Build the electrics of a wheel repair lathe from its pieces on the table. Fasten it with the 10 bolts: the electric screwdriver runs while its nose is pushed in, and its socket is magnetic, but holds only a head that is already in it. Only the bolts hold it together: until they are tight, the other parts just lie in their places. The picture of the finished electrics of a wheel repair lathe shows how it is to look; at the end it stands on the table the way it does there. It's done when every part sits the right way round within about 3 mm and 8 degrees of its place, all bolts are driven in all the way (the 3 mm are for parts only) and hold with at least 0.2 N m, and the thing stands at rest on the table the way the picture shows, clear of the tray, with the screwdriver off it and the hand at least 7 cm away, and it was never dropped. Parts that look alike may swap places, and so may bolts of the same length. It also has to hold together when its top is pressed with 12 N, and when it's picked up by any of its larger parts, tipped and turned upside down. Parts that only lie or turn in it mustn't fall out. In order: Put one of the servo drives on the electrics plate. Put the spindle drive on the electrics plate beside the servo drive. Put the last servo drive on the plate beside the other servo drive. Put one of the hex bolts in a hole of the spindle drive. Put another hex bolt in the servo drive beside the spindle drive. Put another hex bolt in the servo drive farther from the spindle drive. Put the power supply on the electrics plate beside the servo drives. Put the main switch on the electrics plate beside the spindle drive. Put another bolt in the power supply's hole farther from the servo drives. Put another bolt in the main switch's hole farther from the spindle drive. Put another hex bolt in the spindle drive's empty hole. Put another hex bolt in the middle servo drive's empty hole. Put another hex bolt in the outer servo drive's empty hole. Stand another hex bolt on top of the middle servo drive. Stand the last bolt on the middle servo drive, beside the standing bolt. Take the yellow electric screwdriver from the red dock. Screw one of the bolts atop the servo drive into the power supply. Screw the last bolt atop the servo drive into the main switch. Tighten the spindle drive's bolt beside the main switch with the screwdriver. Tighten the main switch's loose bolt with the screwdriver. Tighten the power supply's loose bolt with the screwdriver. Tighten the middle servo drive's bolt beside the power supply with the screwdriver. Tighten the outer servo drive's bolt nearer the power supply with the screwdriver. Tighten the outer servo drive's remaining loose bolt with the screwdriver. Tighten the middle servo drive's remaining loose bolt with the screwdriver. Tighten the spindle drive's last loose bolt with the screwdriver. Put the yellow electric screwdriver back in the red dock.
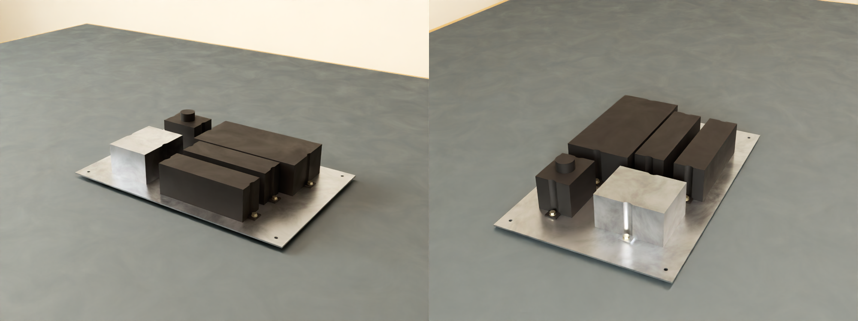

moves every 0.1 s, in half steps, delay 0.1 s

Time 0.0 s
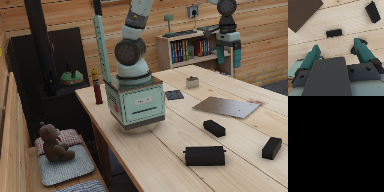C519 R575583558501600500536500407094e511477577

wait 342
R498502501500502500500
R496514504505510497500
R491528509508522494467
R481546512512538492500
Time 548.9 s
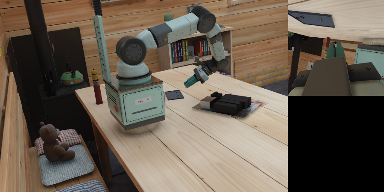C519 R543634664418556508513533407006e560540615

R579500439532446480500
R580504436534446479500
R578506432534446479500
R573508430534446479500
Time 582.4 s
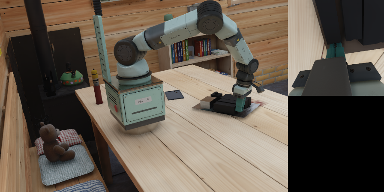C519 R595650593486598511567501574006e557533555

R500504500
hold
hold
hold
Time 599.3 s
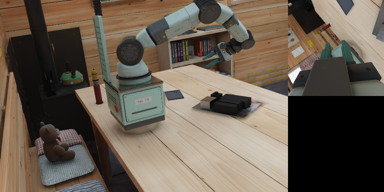C519 R566601651418547534529584455030e561527589

R440502581463540534500
R435504577461540533500
R428504576460540531500
R429504573461542529500
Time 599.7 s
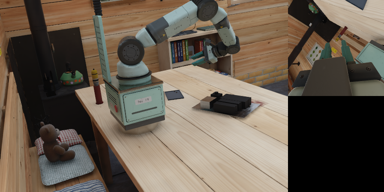C519 R552601669419537546491569428030e559525597

R434512569462544528500
R435532568462544528500
R442552562463546525500
R452570555465550524500
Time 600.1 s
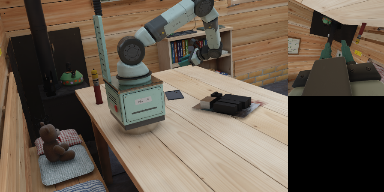C519 R537606684429536560454541421030e556521604

R465580546468552520500
R482588540470554520500
R493590535475554517500
R498582528481548512500
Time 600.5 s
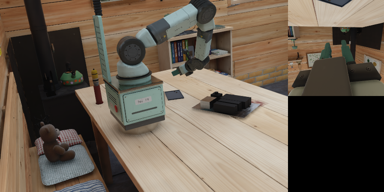C519 R530624694449542575421512440030e559529607

R498578523487546509500e537614444
R495564518493540508500e526600463
R495554513496534506500
R501548511496526502500
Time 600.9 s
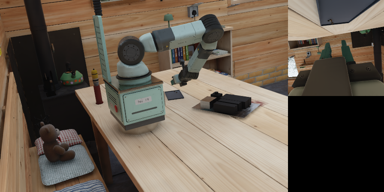C519 R529639699469545584406501465030e566550600

R503544505497516499500
R502528504
R501512502500502500500
R500502500
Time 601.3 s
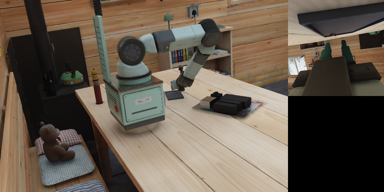C519 R529648701480546586403500477030e565556606

hold
hold
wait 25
R500500500500500500482
R499502503
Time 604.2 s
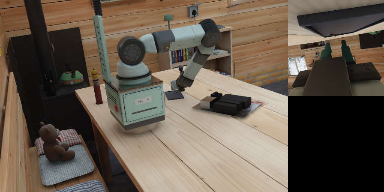C519 R529648701480546586403500477030e565556606

R497504508500502500500
R496504509
R497506508500502500500
R499506507
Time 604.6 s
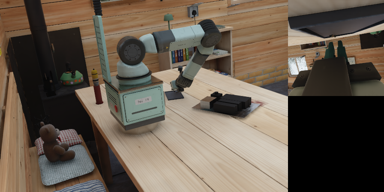C519 R529648702481546586402500478012e565556608

R498506505
R496504506500502500500
R497506508
R498506510e498510505
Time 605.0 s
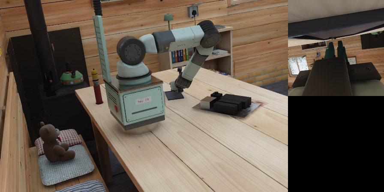C519 R528650704481546587402500479012e564557610

R498506510500502500500
R498506510
R496508506
R497508504
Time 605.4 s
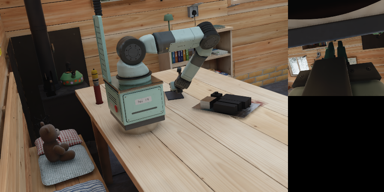C519 R528651706482546587402500480012e564559612

R501506502
R503504501
R500504500
R499506498
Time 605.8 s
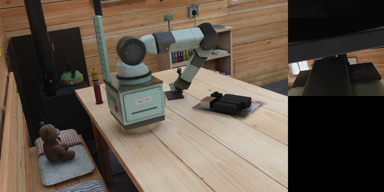C519 R528653706482546587402500480012e564561613

hold
R500500500
hold
hold
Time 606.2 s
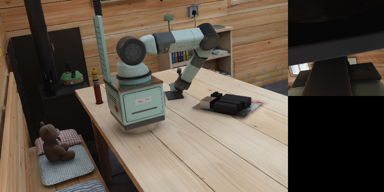C519 R528653706482546587402500480012e564561613

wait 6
R500500500500500500488
hold
hold
hold
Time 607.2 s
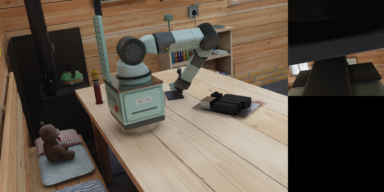C519 R528653706482546587402500480007e564561613

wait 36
R501492497499500498500
R500478496500498496500
R503464492500492487500
R507460487501482475500
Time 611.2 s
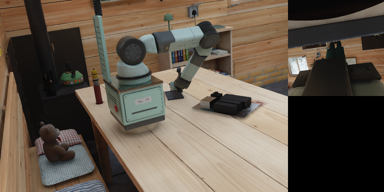C519 R528650706483547587402501480006e564558613

R513452480501472462500
R518446473501466453500
R525442465501462448500e481406485
R531446458500460446500
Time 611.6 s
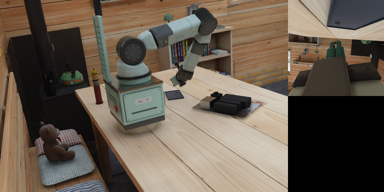C519 R531640701480551584412527462006e561540613

R537456453501458448500
R546466448501456448500
R553480445499456449500
R558488446500454451500
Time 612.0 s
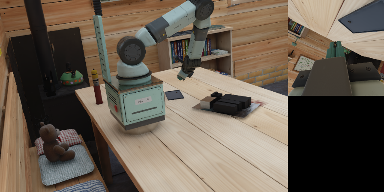C519 R539630691477560577445557439006e557523607

R556494447501454453500
R555498444499454453500
R557500440499452453500
R554504442497450454500
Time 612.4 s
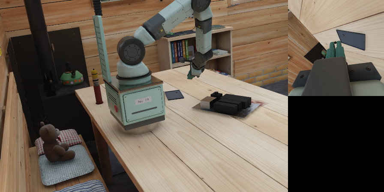C519 R551628679475569568494569428006e553515604

R550506439497448454500
R547504437497448457500
R546502435496448460500
R544502436496446460500
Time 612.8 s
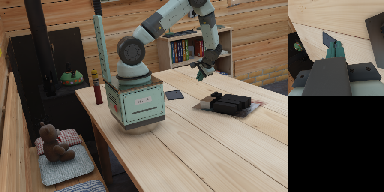C519 R563628665476578558544562435006e551511603

R541504435495446462500
R537504430493446463500
R536502429491444464500
R536502429490444467500
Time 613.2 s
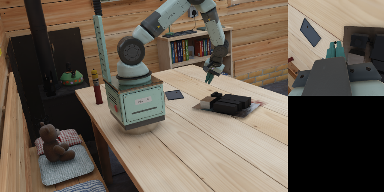C519 R572629650479587545582541460006e549508600

R538506428489444470500
R540510422488442470500e496494497
R540514424486442471500
R542518428484440472500
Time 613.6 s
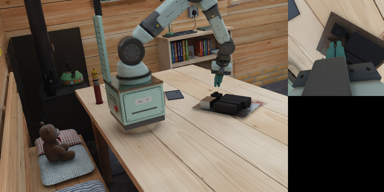C519 R580630634485594529599517498006e548507598

R537522439484444477500
R532526453484452481500
R522530469488466488500
R512530483495482494500
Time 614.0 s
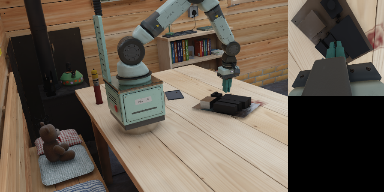C519 R588635620493599513592501539006e550509598

R504522491498492496500
hold
hold
hold
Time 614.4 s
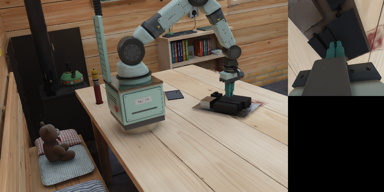C519 R590639618495599510589500547006e552512599

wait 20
R500502500
R500508500
R500510500
R500510500
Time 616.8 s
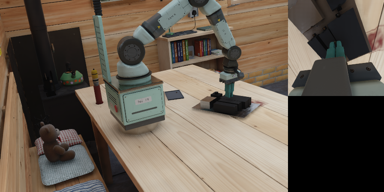C519 R590640618495599510589500546006e552512599

R500510500
R501510502
R501510502
R500510500
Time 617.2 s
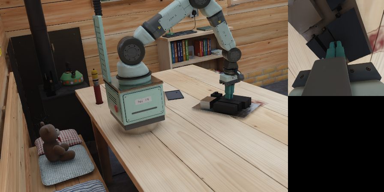C519 R590642618495599510589500546006e553514599

R500510500
R500508500
R500498500
hold
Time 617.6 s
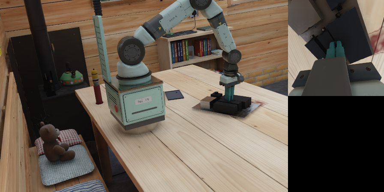C519 R590644618495599510589500546006e554515599

hold
hold
hold
hold
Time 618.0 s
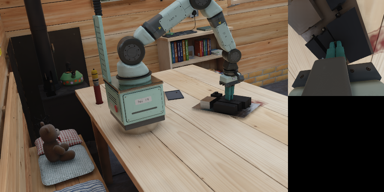C519 R590643618495599510589500546006e554515599

hold
hold
hold
hold
hold
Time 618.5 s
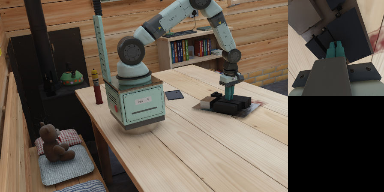C519 R590643618495599510589500546006e554515599

hold
hold
hold
hold
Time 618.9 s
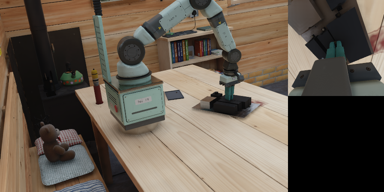C519 R590643618495599510589500546006e554515599

hold
R501500502
R502502504
hold
R500502504
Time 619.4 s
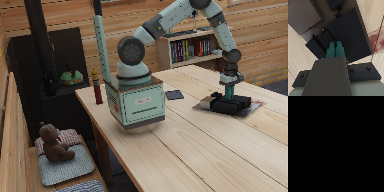C519 R590643618495599510589500546006e554515599

hold
R499502503
hold
R500502500
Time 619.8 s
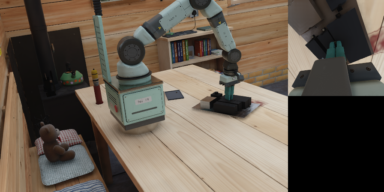C519 R589643618495599510589500546006e554515599

R499502498
hold
hold
R502500499
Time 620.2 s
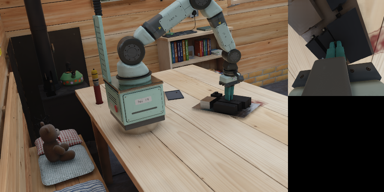C519 R589644618495599510589500546006e554515599

R504502498
hold
R503502501
R501502502
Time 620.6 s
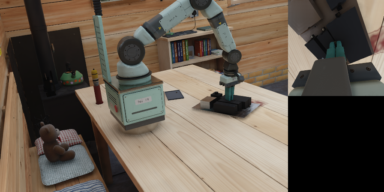C519 R590644618495599510589500546006e554515599

R502502504
R500502504
hold
hold
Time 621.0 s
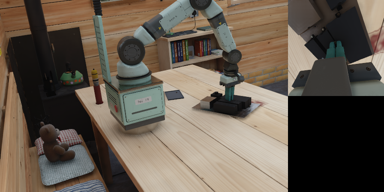C519 R590644618495599509589500546006e554515599

R499502503
hold
hold
hold
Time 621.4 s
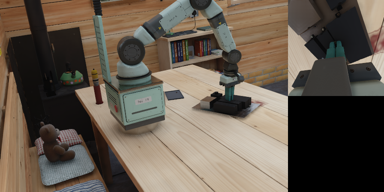C519 R590644618495599509589500546006e554515599

hold
Re509508451
hold
hold
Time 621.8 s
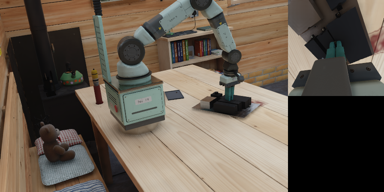C519 R590644618495599509589500547006e555516595

hold
hold
hold
hold
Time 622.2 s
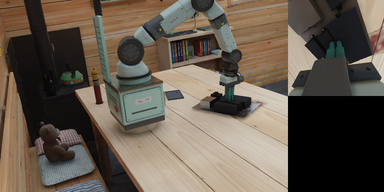C519 R590644618495599509589500546006e555516593

hold
hold
hold
R498500501
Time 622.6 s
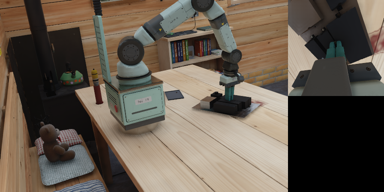C519 R590644618495599509589500546006e555516593

R498502501
R500506500
R500500500
hold
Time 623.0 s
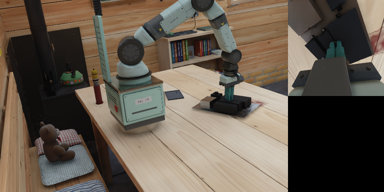C519 R589644618495599510589500546006e555516593

hold
hold
hold
hold
